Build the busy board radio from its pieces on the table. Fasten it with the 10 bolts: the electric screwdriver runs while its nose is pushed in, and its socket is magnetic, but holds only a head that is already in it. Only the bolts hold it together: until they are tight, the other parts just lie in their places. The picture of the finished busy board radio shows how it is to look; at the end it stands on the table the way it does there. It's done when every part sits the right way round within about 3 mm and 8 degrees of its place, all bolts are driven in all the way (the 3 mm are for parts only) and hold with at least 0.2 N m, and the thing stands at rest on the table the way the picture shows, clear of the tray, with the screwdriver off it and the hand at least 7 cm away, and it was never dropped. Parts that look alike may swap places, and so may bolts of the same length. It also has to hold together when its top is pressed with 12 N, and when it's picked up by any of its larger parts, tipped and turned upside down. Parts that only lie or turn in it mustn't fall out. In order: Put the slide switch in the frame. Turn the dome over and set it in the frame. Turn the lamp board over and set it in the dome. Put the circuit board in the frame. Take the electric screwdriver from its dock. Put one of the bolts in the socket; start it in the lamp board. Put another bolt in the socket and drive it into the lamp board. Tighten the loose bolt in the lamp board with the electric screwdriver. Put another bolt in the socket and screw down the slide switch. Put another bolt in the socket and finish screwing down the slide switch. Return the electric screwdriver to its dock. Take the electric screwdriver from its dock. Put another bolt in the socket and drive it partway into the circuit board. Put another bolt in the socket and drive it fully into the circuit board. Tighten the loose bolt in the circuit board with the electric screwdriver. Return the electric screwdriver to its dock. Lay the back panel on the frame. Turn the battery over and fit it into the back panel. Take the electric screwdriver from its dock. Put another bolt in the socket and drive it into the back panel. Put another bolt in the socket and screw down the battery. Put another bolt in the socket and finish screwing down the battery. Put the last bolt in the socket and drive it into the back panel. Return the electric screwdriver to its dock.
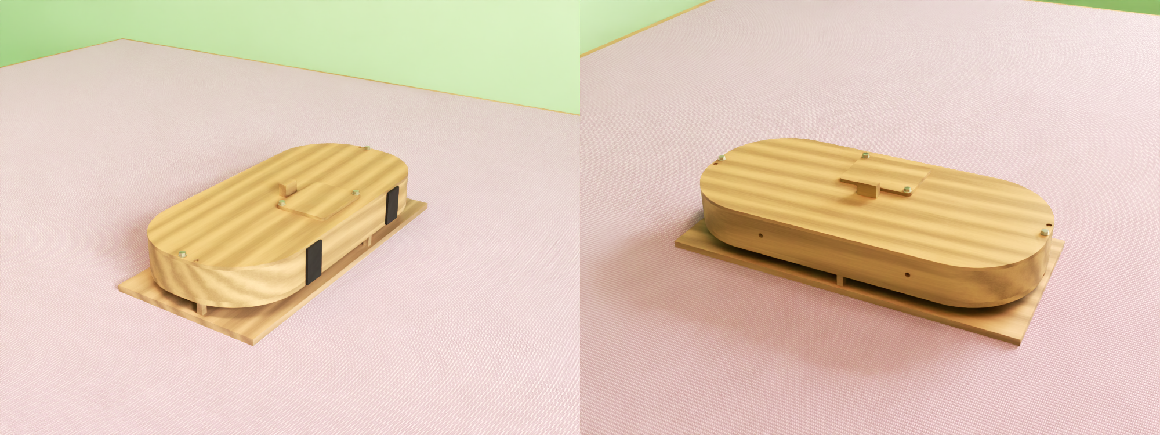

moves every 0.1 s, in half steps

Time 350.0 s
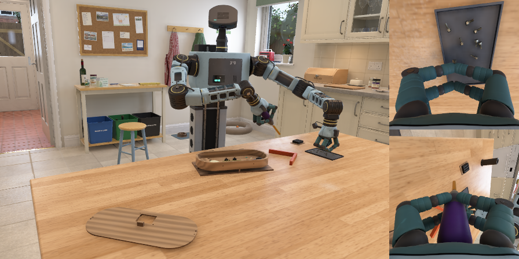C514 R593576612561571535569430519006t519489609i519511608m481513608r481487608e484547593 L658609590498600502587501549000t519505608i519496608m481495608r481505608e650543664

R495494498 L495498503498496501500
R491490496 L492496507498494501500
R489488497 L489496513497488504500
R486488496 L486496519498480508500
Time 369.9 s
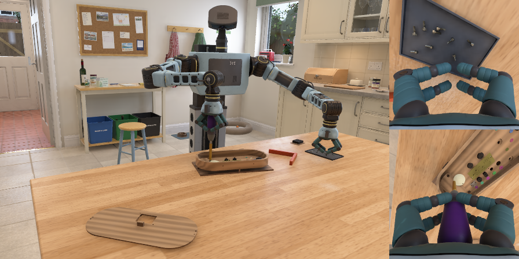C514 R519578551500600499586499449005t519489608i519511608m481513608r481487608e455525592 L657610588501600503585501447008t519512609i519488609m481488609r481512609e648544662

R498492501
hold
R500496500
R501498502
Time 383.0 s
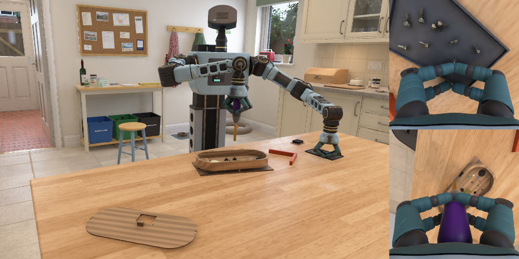C514 R550563578500600499580500440004t519490608i519510607m481513608r481488608e474522586 L659616587501600503593501464000t519505609i519494609m481488609r481503604e646545660

R600488584502510499500 Li500503497m500505497r500502502
R598486585500508500500 L498502505
R594486585501508497500e592478505 Li500504498r500501503
R592486586501508497500e591468511 L500500504t500497498r500500502
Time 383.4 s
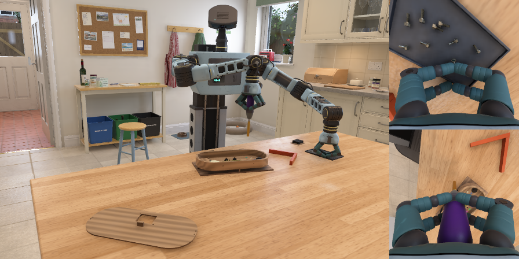C514 R565562590499600500577500437004t519490608i519510607m481513608r481488608e491522586 L658616587500600503593501463000t519505608i519495608m481490609r481504604e646545660

R592486586501508497500 Li500505497m500504498e499500498
R594488585501508497500i500489491e599480525 L500500504t500496497r500499501
R595490584501510497500 L500498504i500506496m500505497r500499500
R597488583501510497500 L502496503i500507495m500505497r500498500
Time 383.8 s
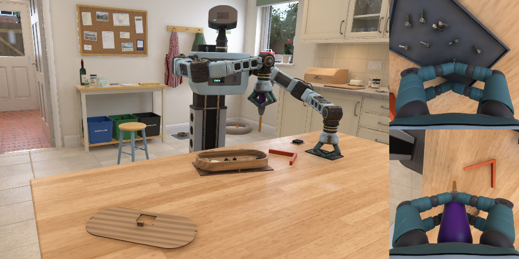C514 R583560606500600500573500432004t519490608i519510607m481513608r481488608e508517590 L658616587501600503593501463000t519505609i519495608m481490609r481503605e646545660

R594488582501508497500 L503492505t500495496m500506496
R584486577499508498500 L503486505i500508494r500498499
R568488565499506498500 L501482506i500508493m500507495r500497498
R549490546 L500476504t500494495i500509493m500507495
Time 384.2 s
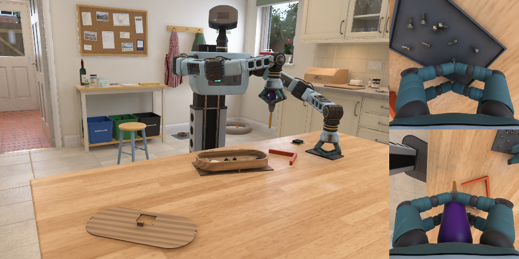C514 R598558619499600500570500429004t519490608i519510607m481513608r481488608e524515599 L659614587501600503593501464000t519504608i519495608m481491608r481503605e647544661

R533492530501502497500 L497472504m500508494r500496498
L498474501t500493495i500510492m500508493
L498478501t500493494i500510491m500509493r500495497
Li500511491
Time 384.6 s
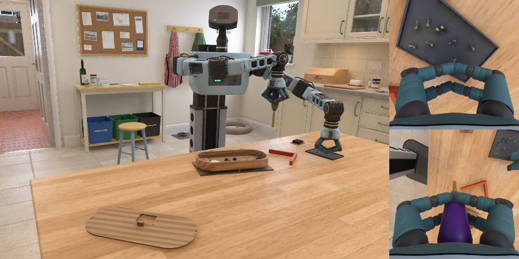C514 R601558621500600500570500428004t519490608i519510607m481513608r481488608e528515602 L659611587501600503593501463000t519504608i519495608m481492608r481503605e648543662

Lt500492494i500512490m500509492r500494496
Lm500510492
Lt500492493i500512489m500510491r500493495
Li500513489
Lt500491492i500513488m500511490
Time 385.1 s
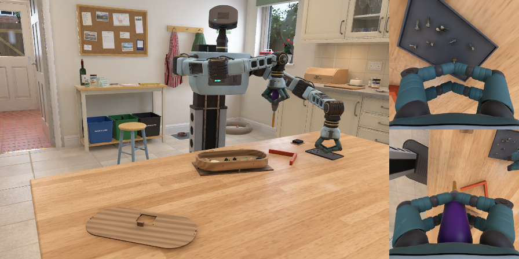C514 R601558621500600500570500428004t519490608i519510607m481513608r481488608e528515602 L659610587500600503593501463000t519504608i519495608m481492608r481502604e648543662

Rm500484485 Li500514488
hold
Lr500492494
hold
hold
hold
hold
hold
hold
hold
Ri500489492
hold
hold
hold
hold
hold
hold
Rt500509493
hold
hold
hold
Li500514487
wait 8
Rr500514488
hold
hold
hold
hold
hold
hold
L497496502500498500500
R497498502501498497500 L493496504498494501500
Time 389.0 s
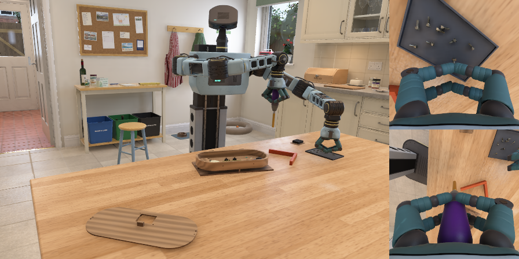C514 R601558621500600500570500428004t519490608i519510607m481513608r481488608e528515602 L659610587500600503593501464000t519504608i519495608m481492608r481502604e648543662

R497500502502494495500 L491496505497488504500
R495502498503490494500 L489496509496480505500
R491504496504484491500 L486494512498472508500
R490504494505480488500 L482494517497464511500
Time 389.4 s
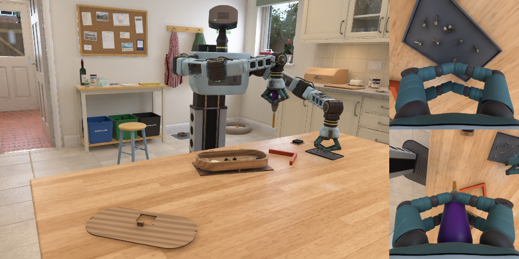C514 R601559621504600502573499432004t519490608i519510607m481513608r481488608e526516600 L658609588498600502596503473000t519504608i519495608m481492608r481502604e649544664

R487506493506474483500 L478494522496454514500
R486508492507470480500 L475496525495446516500
R482508489508468477500e451520470 L473494529496440521500
R482510489506466478500t500509492 L471494530497436523500
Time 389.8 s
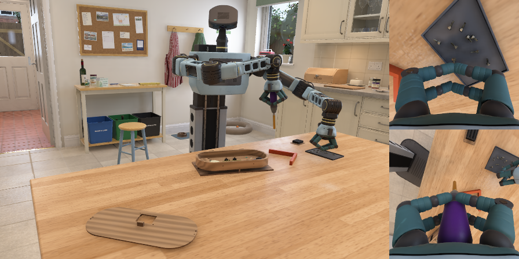C514 R599560620512599506582493443004t519490608i519510607m481513608r481488607e519520596 L655609591490600498600510498000t519504608i519495608m481492608r481502604e651545670

R482510489505466476500 L468494534499436523500
R481512487504466475500 L468496536502436524500
R481510487504466475500 L468496536503436526500
R480512488504468475500 L467496535506436527500
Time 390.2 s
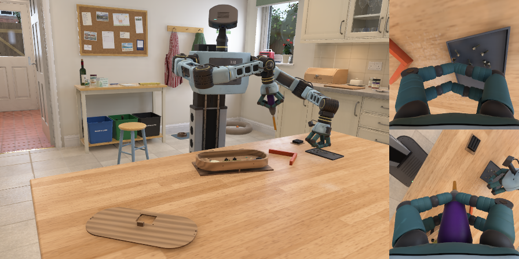C514 R597563617526595514591480462004t519490608i519510607m481513608r481488607e509524592 L649608597478597490589524540000t519504608i519495608m481492608r481502604e654545679

R481512490501468474500 L467496535506436527500
R481516490500468472500 L466494537508438527500
R481516487499468473500 L465496540509438529500
R481514487498468471500 L463498544510440531500
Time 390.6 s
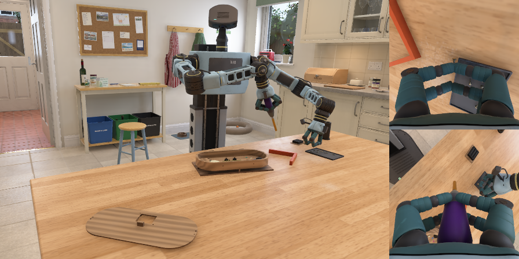C514 R594565615538590521592466480004t519490608i519510607m481513608r481488607e500530590 L643607603468593484563534570000t519504608i519495608m481492608r481502604e655545688

R483512486498468471500 L460500543513440532500
R483514486497470470500 L457500542514442533500
R483514486495470471500 L457500542517442534500
R481514487494472469500 L458502544518444536500
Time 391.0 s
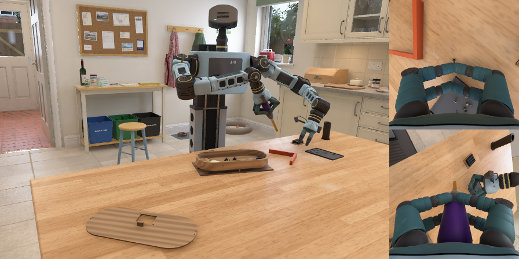C514 R592568613549583527587450498004t519490608i519510607m481513608r481488607e491536590 L636608610458588478527536589000t519504608i519495608m481492608r481502604e657542698

R485514490495474471500 L458502544520444535500
R487518493494476473500 L457504547521446537500
R494518497494480478500 L457504545522446536500
R497518499495484480500 L457502545523448537500
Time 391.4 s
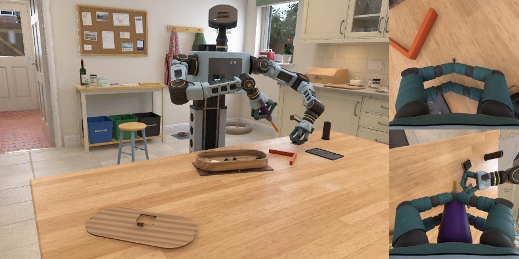C514 R590571611557576532578438511004t519490608i519510607m481513608r481488607e484541591 L630608617449582473494528596000t519504608i519495608m481492608r481502604e658537705

R500516500496488484500 L456502541522454536500
R504516503496492489500 L457500538520458532500
R505516504498494492500 L462500530517466527500
R507514508 L469498527515472523500
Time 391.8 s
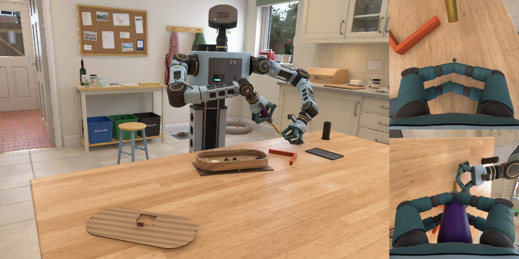C514 R591574611561572534571432518004t519490608i519510607m481513608r481488607e482545593 L622609624442575468463511592000t519504608i519495608m481492608r481502604e659531709

R507510508 L476498518510480517500
R504506507 L482498513507486512500
L488498507504492507500
L493498504
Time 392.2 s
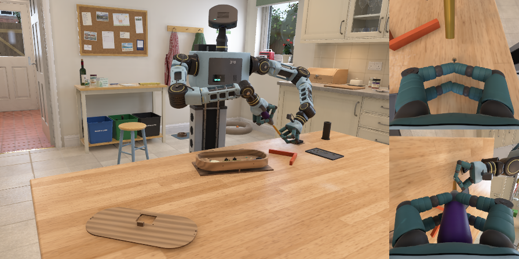C514 R593576612561571535570431518004t519490608i519510607m481513608r481488607e483546593 L619609626439571465451501587000t519504608i519495608m481492608r481502604e659529710

L497498502501500502500
hold
hold
hold
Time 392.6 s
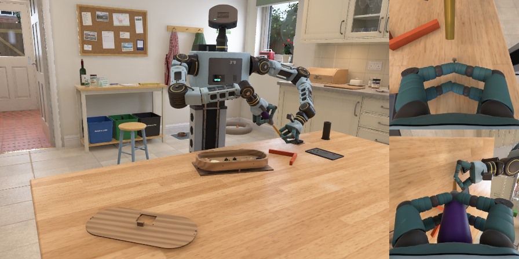C514 R592576612561571535570431518004t519490608i519510607m481513608r481488607e483546593 L618608627438570465451500587000t519504608i519495608m481492608r481502604e659529710

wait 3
R498498501
R502502503
R505506509
R510510513
R512514516
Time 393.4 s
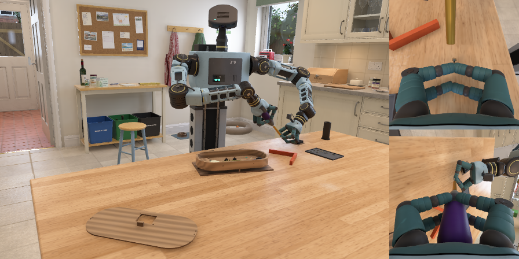C514 R593577613561571535570431518004t519490608i519510607m481513608r481488607e484546593 L618608627438570465451500587000t519504608i519495608m481492608r481502604e659529710

R512514516
R511512515e513500499
R506506510
R501502506
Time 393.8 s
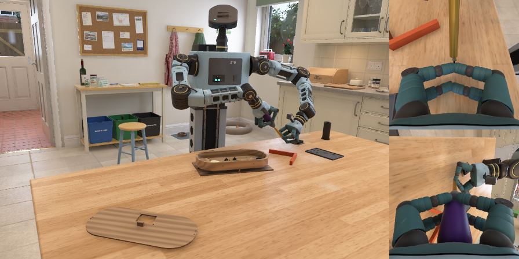C514 R596580615561571535570431518004t519490608i519510607m481513608r481488607e486547594 L618608627438570465451500587000t519504608i519495608m481492608r481502604e659529710

R499500503
R499500503497496499500
R499500503477476488500
R499498503456450474500
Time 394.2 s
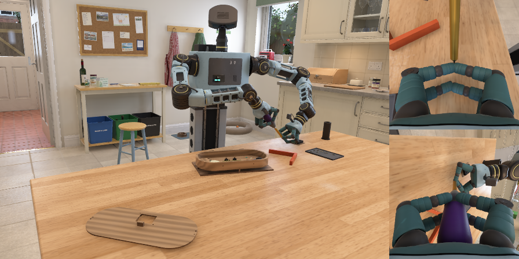C514 R596581616561571535569431520004t519490608i519510607m481513608r481488607e487547594 L618608627438570465451500587000t519504608i519495608m481492608r481502604e659529710

R499498503440434467500
R498498501440432467500 L497498502
R498498501457452476500
R498498501481478490500
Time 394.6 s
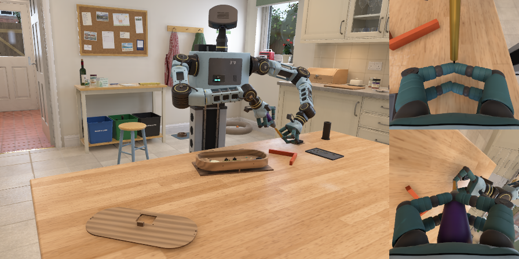C514 R597581615562571534538435566004t519490608i519510607m481513607r481488607e487546593 L618609627438570465451500587000t519504608i519495608m481492608r481502604e659529710

R497498502519522510500
R497498502552560528500
R497498502576586542500
R497498502585596549500e505508504
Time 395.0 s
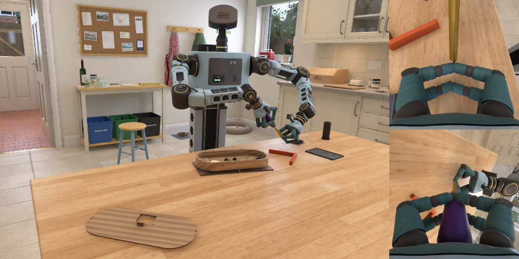C514 R596581615562571534554430547004t519490608i519510607m481513607r481488607e487547594 L618608627438570465451500587000t519504608i519495608m481492608r481502604e659529710

R497498504587598550500
R499498503584596547500m500484486
R499498503560570533500
R499498503529534516500
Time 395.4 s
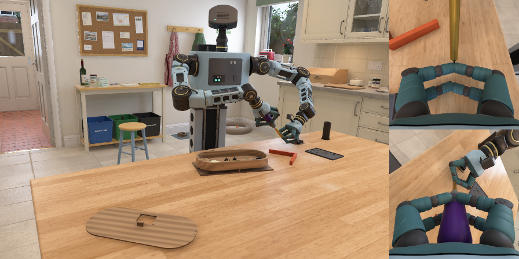C514 R597580616561571535579445473004t519490608i519510607m481513607r481488607e487549595 L618608627438570465451500587000t519504608i519495608m481492608r481502604e659529710

R497498504489488492500
R497500504459452475500 Li500513489
R498500501440434467500 Li500513488
R498500501440432467500
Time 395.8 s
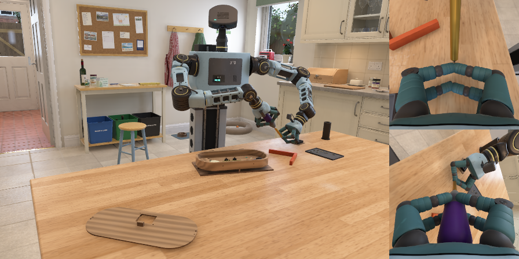C514 R597580616562571535577438490004t519490608i519510607m481513607r481488607e487548595 L618609627438570465451500587000t519504608i519496608m481492608r481502604e659529710

R498500501457452476500
R498500501477474488500
R498498501
R496498500
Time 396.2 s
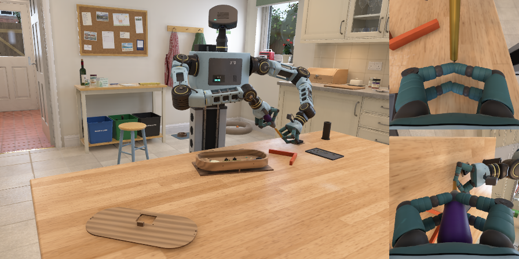C514 R596581616561571534570431518004t519490608i519510607m481513607r481488607e487548594 L618609627438570465451500587000t519504608i519496608m481492608r481502604e659529710

hold
hold
R498496501
hold
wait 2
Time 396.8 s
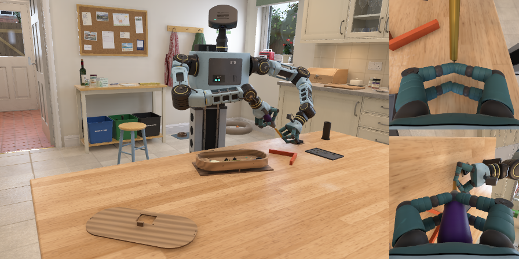C514 R596581616561571534570431518004t519490608i519510607m481513607r481488607e487547594 L618608627438570465451500587000t519504608i519496608m481492608r481502604e659529710

hold
hold
hold
R496496500
R495496498
hold
Rr500514489
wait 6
R497496502
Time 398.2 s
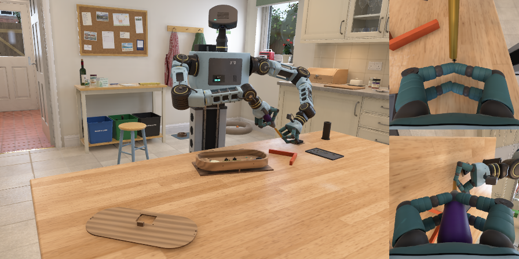C514 R596580615561571534570431518004t519490608i519510607m481513607r481488607e486547594 L618608627438570465451500587000t519504608i519496608m481492608r481502604e659529710

R496492500
R492490498
R488486495
R484484493
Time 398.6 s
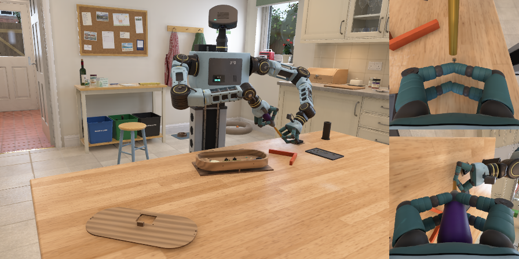C514 R595579615561571534570431518004t519490608i519510607m481513607r481488607e486547594 L618608627438570465451500587000t519504608i519496608m481492608r481502604e659529710

R484482488
R485484486
R490486487
R492490491
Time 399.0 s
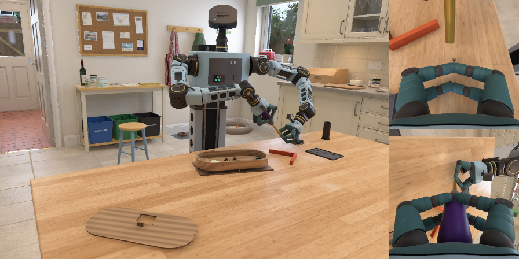C514 R593577612561571534570431518004t519490608i519510607m481513607r481488607e484546593 L618608627438570465451500587000t519504608i519496608m481492608r481502604e659529710

hold
Rt500510492
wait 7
R499500503
R504504507
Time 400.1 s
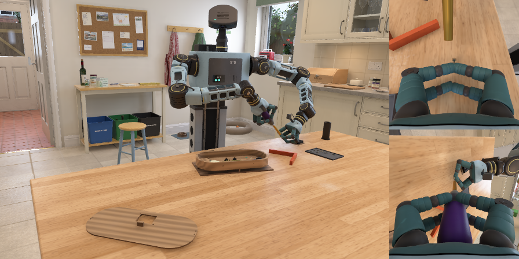C514 R593576612561571534570431518004t519490608i519510607m481513607r481488607e484546593 L618608627438570465451500587000t519504608i519496608m481492608r481502604e659529710

R507510512
R508514518e512502500
R508516518
R507512517
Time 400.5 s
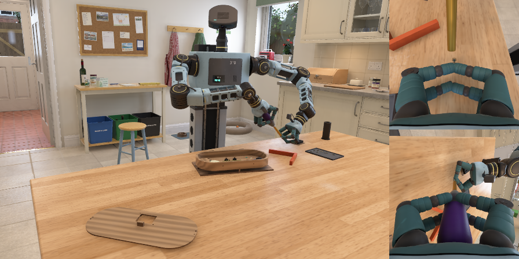C514 R595579614561571534570431518004t519490608i519510607m481513607r481488607e485546593 L618608627438570465451500587000t519504608i519496608m481492608r481502604e659529710

R504508511
R502504508
R500502504
R501500502499498498500
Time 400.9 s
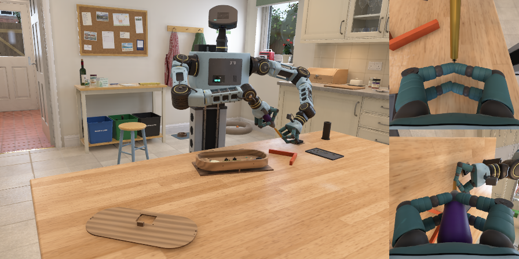C514 R596581616561571534570431518004t519490608i519510607m481513607r481488607e486547594 L618608627438570465451500587000t519504608i519496608m481492608r481502604e659529710

R498498501482480489500
R497498499459454477500
R497498499443436468500
R497498499437430466500
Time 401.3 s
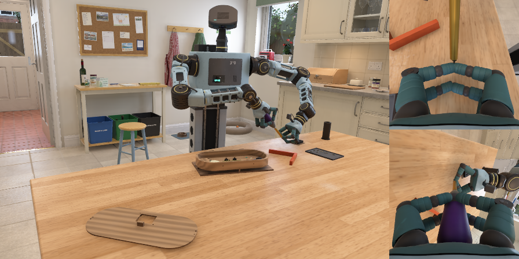C514 R596581615562571534560429538004t519490608i519510607m481513607r481488607e486547593 L618608627438570465451500587000t519504608i519496608m481492608r481502604e659529710

R497498502454448475500
Rm500484487
R497498504511512508500
R499498503546552525500
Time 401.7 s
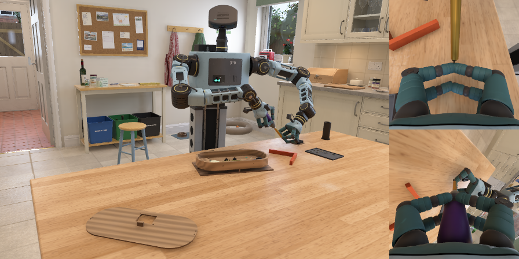C514 R596581615561571534536436568004t519490608i519510607m481513607r481488607e486546593 L618608627438570465451500587000t519504608i519496608m481492608r481502604e659529710

R499498503573582539500
R497498502584596547500e503508505
R497498502587600550500
R497498502585598549500
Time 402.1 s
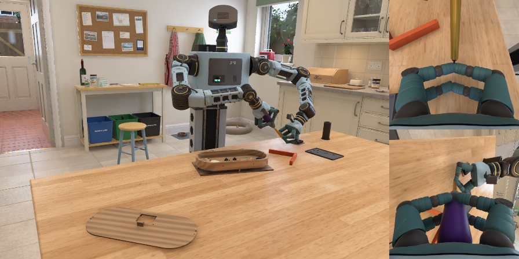C514 R596581616561571535575434505004t519490608i519510607m481513607r481488607e487548594 L618608627438570465451500587000t519504608i519496608m481492608r481502604e659529710

R499498503566576536500
hold
R499500503496498497500
R498500501463458479500
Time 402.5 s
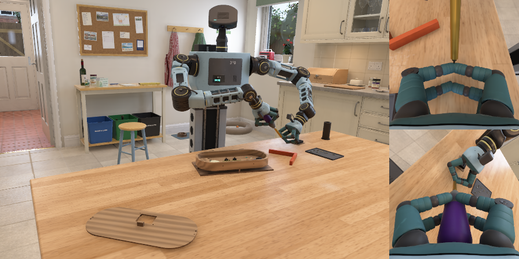C514 R596580616561571535578451462004t519490608i519510607m481512607r481488607e487549595 L618609627438570465451500587000t519504608i519496608m481492608r481502604e659529710

R498500501443436468500
R498500501439430465500
R499500503453446474500
R499500503473468485500
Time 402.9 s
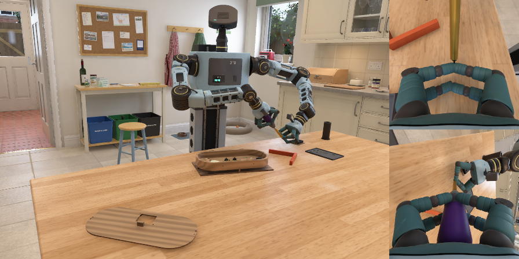C514 R596581616561571535572432511004t519490608i519510607m481512607r481488607e487548594 L618609627438570465451500587000t519504608i519495608m481492608r481502604e659529710

R498498501
Lt500491493i500514488m500512490
R497496499
hold
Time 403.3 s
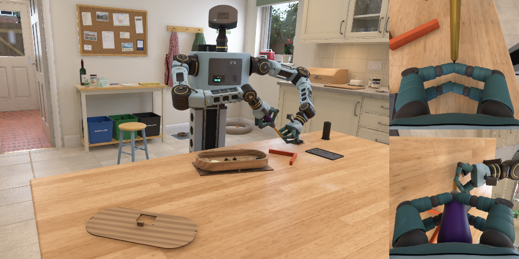C514 R596581616561571535570431518004t519490608i519510607m481512607r481488607e487548594 L618609627438570465451500587000t519504608i519496608m481493608r481502604e659529710

Lr500491494
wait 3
Lm500512489
hold
hold
R497496502
R494496501
hold
